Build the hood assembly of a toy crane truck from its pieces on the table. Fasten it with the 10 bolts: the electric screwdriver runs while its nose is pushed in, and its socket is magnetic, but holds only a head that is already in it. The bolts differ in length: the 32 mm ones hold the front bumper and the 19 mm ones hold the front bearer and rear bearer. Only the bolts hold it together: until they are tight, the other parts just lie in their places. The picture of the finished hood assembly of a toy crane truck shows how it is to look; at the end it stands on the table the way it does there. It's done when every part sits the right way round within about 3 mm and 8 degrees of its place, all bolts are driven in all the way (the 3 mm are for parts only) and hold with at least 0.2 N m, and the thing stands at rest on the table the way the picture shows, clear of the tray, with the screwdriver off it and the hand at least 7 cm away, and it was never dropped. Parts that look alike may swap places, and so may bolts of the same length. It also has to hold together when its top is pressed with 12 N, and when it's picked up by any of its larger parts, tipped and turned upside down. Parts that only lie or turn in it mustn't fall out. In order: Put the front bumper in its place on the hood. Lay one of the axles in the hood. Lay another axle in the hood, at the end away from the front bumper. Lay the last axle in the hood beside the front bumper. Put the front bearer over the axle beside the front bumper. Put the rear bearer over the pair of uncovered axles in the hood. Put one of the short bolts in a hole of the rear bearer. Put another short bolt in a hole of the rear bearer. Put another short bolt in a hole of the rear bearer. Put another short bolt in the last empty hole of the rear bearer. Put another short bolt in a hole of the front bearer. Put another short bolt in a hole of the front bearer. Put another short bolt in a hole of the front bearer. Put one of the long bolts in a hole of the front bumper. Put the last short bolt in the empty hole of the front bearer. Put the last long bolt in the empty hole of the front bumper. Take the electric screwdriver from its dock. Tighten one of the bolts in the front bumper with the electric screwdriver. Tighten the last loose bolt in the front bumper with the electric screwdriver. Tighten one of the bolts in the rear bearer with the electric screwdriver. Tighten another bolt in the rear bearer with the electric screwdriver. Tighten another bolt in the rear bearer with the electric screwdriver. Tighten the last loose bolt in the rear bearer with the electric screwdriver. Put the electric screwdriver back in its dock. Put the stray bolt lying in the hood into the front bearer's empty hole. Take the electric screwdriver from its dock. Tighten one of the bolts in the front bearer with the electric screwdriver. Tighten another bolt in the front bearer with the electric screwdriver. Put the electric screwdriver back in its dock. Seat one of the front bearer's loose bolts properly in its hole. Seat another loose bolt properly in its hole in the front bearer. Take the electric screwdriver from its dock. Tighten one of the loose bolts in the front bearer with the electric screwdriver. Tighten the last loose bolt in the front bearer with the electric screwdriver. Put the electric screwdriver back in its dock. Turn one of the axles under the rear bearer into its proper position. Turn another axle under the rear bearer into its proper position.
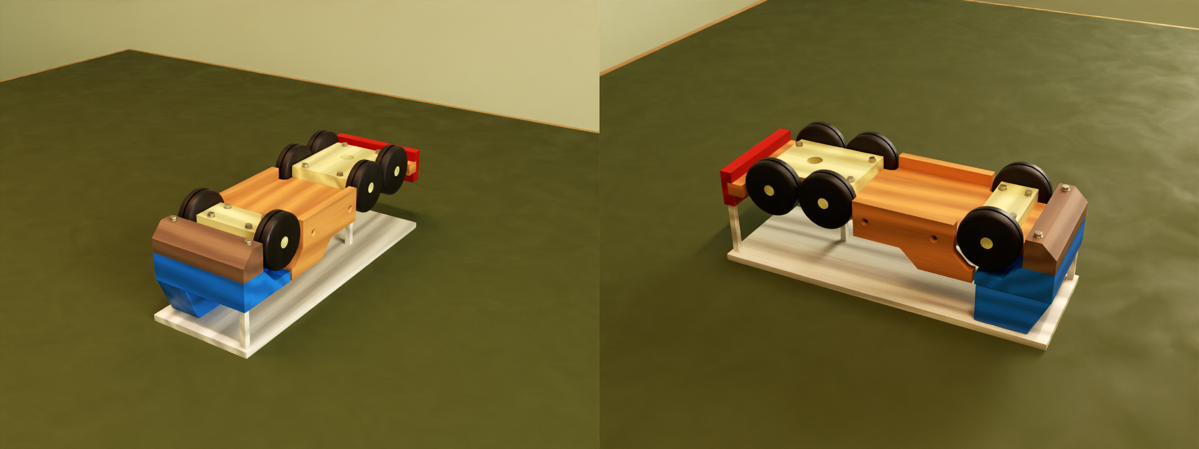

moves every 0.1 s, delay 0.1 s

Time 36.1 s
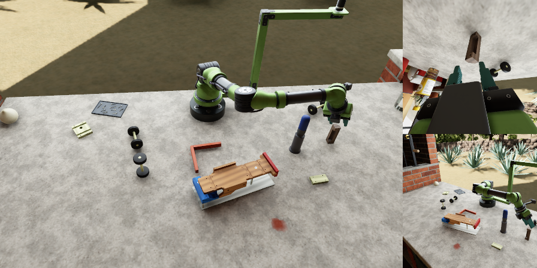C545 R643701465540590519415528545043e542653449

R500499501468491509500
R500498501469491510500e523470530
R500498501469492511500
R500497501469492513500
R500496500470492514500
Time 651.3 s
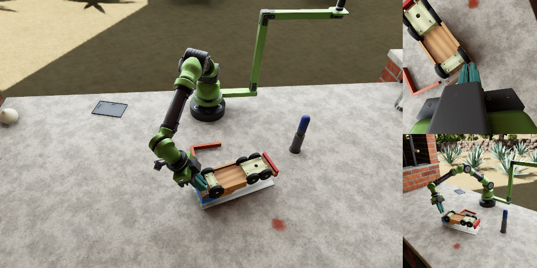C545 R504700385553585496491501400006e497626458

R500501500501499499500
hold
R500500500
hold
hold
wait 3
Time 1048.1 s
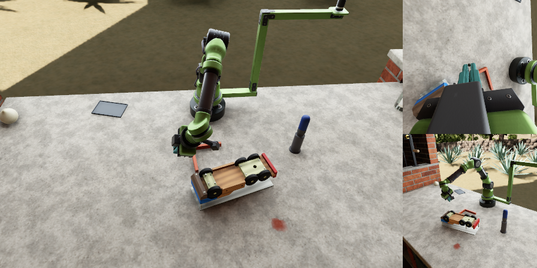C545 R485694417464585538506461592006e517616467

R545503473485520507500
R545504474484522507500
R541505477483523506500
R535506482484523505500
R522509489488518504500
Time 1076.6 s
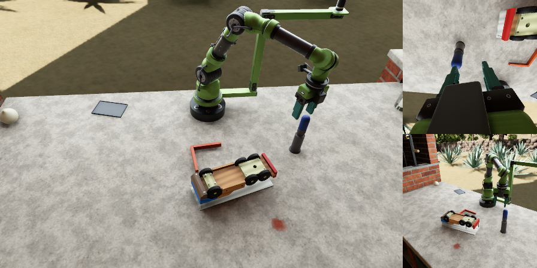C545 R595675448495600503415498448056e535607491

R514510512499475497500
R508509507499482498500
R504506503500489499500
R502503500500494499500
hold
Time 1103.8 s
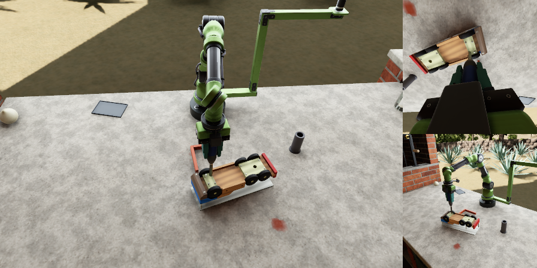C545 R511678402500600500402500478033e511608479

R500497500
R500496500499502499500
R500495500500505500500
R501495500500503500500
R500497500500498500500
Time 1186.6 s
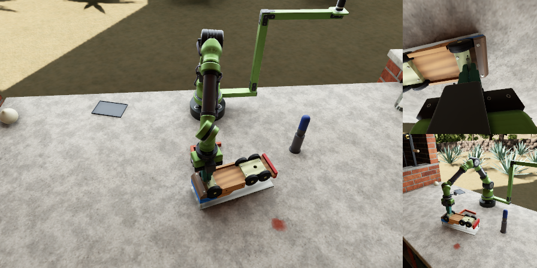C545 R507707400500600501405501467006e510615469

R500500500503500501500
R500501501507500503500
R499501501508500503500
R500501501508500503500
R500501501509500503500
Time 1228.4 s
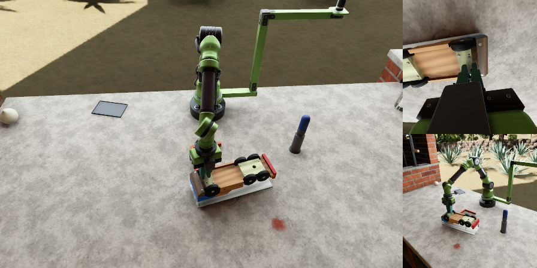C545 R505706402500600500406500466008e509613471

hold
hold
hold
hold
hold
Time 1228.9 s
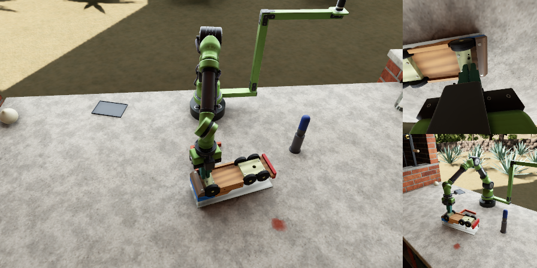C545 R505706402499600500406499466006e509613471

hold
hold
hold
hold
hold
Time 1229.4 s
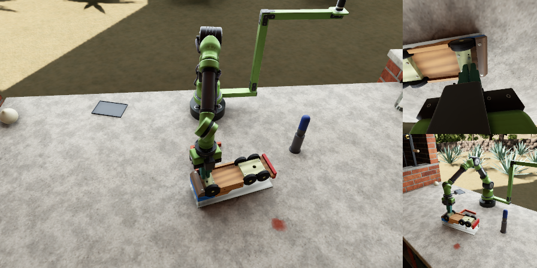C545 R505706402499600500406499466006e509613471

hold
hold
hold
hold
hold
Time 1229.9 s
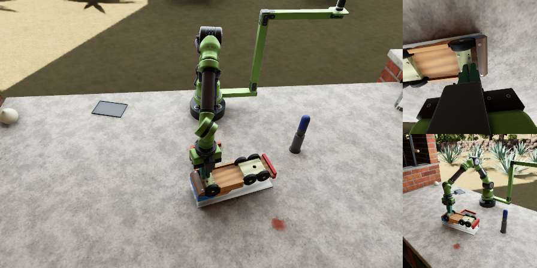C545 R505706402500600500406500466006e509613471

hold
hold
hold
hold
hold
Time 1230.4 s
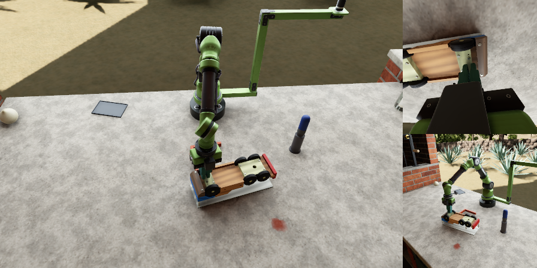C545 R505706402499600500406499466006e509613471

hold
hold
hold
hold
hold
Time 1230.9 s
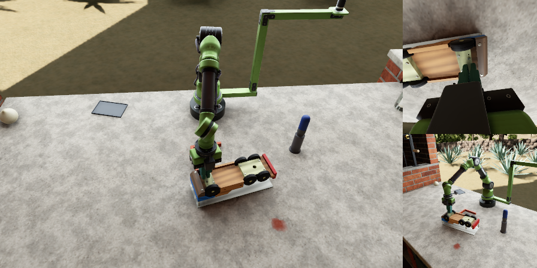C545 R505706402500600500406500466006e509613471

hold
hold
hold
hold
hold
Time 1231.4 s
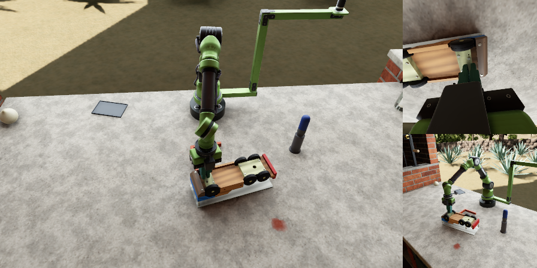C545 R505706402499600500406500466006e509613471

hold
hold
hold
hold
hold
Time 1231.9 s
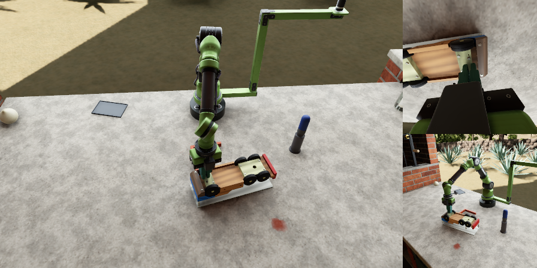C545 R505706402499600500406500466006e509613471

hold
hold
hold
hold
hold
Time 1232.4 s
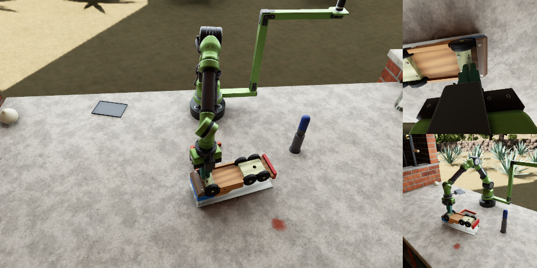C545 R505706402499600500406499466006e509613471

hold
R500500500500497499500
R501499501500490500500
R501499501500487500500
R501498500500491500500
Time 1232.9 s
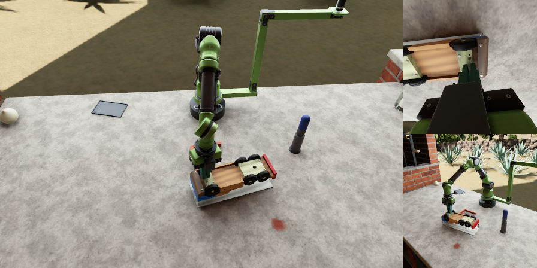C545 R506706402500600501408500460006e509613471

R500498500500500500500
R499498499499510500500
R499498499499516500500
R499498499500518500500
R499498499500518500500
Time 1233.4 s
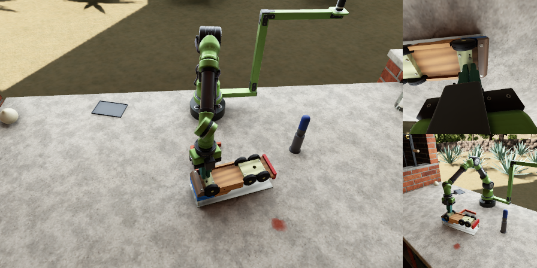C545 R505706402500600500405500468006e509613471

R499499500500514500500
hold
R501498500500494500500
R502498500500485500500
R502498501500482500500
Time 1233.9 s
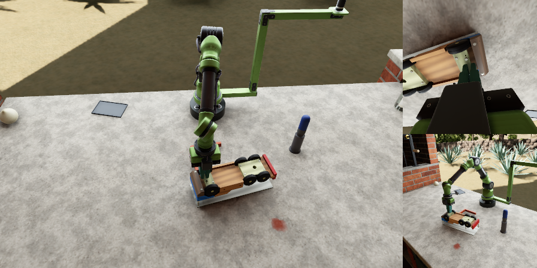C545 R505706401500600500403500476006e510613471

R501499501500483500500
R501499500500486499500
hold
R500498500500505500500
R499498500500515500500
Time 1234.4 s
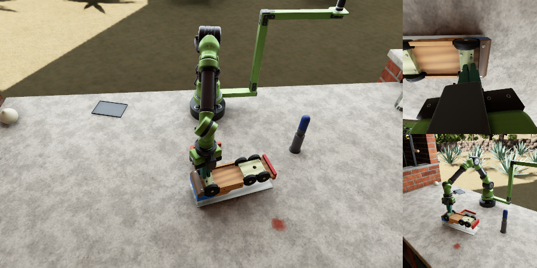C545 R506706402500600500410500456006e509613471

R498498499500519500500
R499498499500517500500
R499498500500514501500
hold
R501499500500494500500
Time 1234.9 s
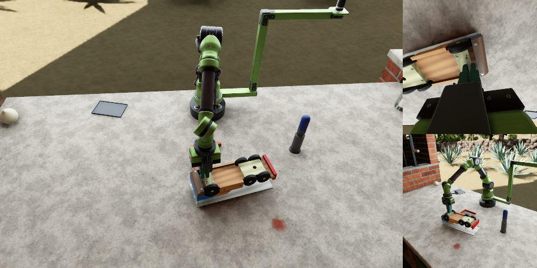C545 R505705402500600500401500484006e510613471

R501499500500485499500
R501499500500481500500
R501498500500482500500
R501498500500486500500
hold
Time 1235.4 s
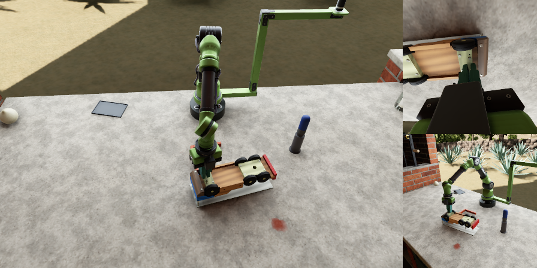C545 R506705402500600501409500458006e508613471

R500499500499506500500
R499499500500512500500
R500499500500508500500
hold
hold
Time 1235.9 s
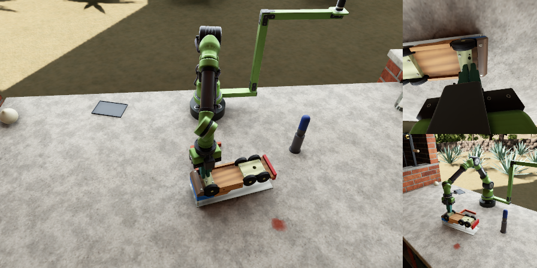C545 R505705402500600500406500465006e509613471

hold
hold
hold
hold
hold
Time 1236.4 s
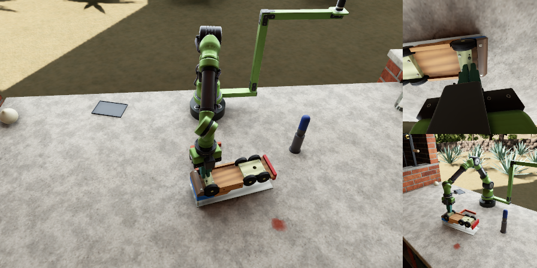C545 R505705402500600500406500465006e509613471

hold
hold
hold
hold
hold
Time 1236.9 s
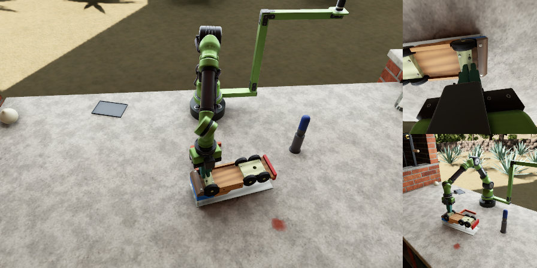C545 R505705402500600500406500465006e509613471

hold
hold
hold
hold
hold
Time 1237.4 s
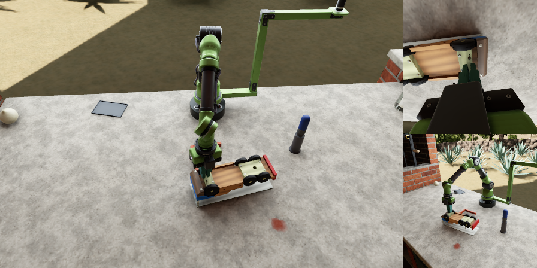C545 R505705402500600500406500465006e509613471

hold
hold
hold
hold
hold
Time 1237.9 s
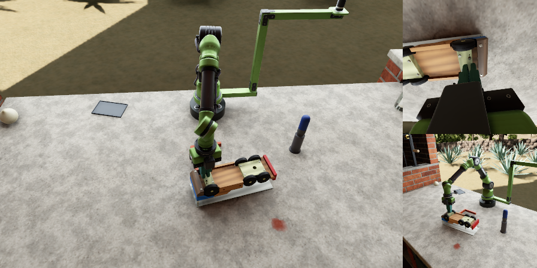C545 R505705402500600500406500465006e509613471

hold
hold
hold
hold
hold
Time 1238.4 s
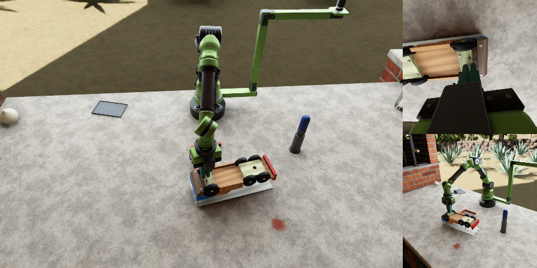C545 R505705402500600500406500465006e509613471

hold
hold
hold
hold
hold
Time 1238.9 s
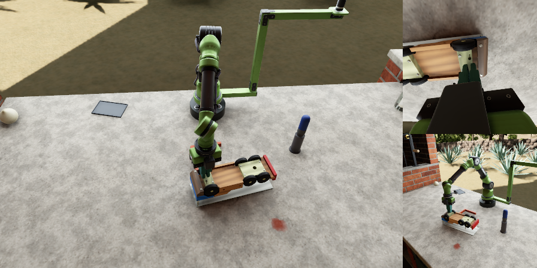C545 R505705402500600500406500465006e509613471

hold
hold
hold
hold
hold
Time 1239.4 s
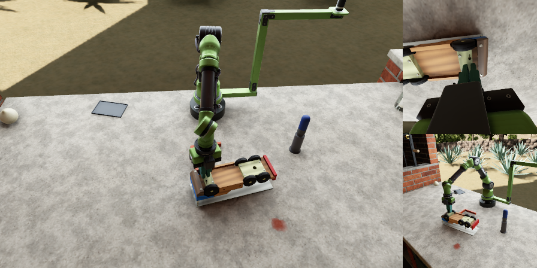C545 R505705402500600500406500465006e509613471

hold
hold
hold
hold
hold
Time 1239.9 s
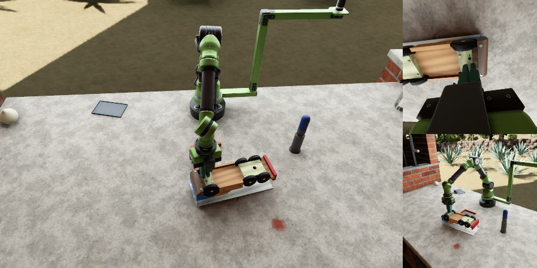C545 R505705402500600500406500465006e509613471

R500499500500500500514
R500499500500500500504
hold
hold
hold
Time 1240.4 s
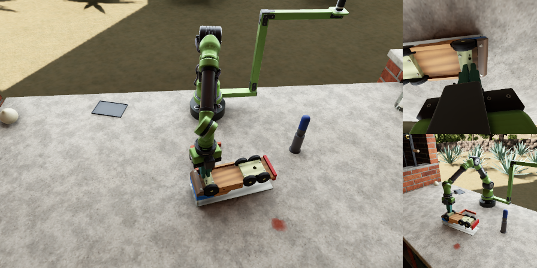C545 R505705402500600500406500465010e509613471

R499501501500502500500
R499503502500503500500
R499504502500504500500
R499503502500505500500
R499502502500504500500
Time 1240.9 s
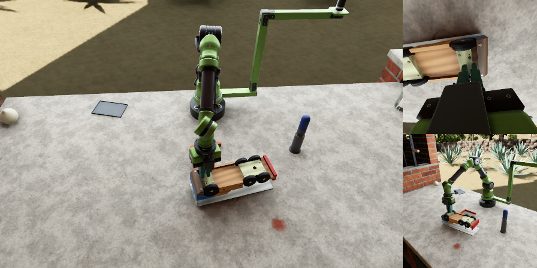C545 R505706402500600500405500469010e509613471

R499501501
hold
hold
hold
hold
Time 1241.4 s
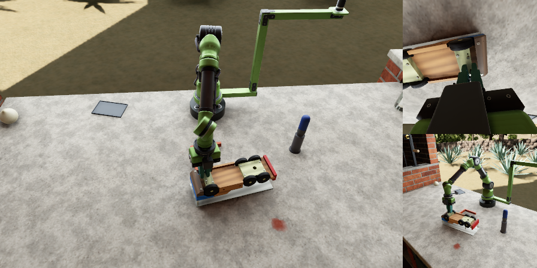C545 R505706403500600500404500472010e509612471

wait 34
R500501501
hold
R500501500
R500502500
hold
hold
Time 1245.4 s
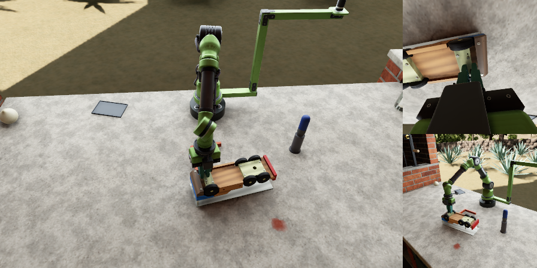C545 R505707403500600500404500472010e509613471

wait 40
R500500500500500500490
hold
hold
hold
hold
hold
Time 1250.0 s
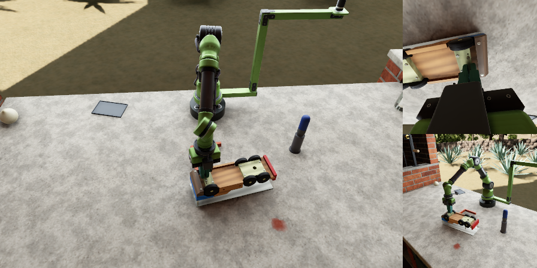C545 R505707403500600500404500472006e509613471

hold
hold
hold
hold
hold
hold
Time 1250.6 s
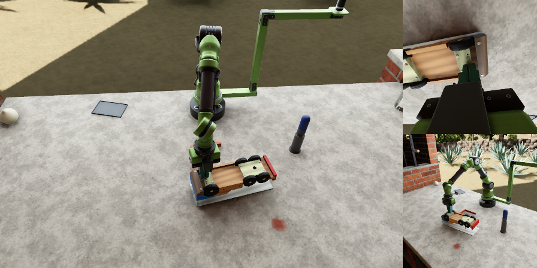C545 R505707403500600500404500472006e509613471

hold
hold
hold
hold
hold
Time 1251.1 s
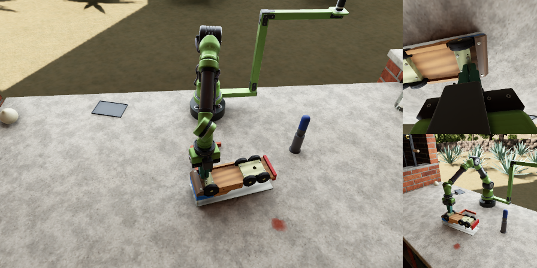C545 R505707403500600500404500472006e509613471

hold
hold
hold
hold
hold
